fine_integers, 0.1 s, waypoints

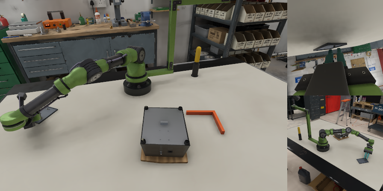R 150 -526 32, -83 -16 -54, 19 -98 0, 15. Camera 825 -128 505, -82 16 -56, 22 97 -4
14998,-52554,3188,26663,2493,-14625,1516

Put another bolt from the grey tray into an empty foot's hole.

14435,-52660,2732,26725,2359,-14627,1516
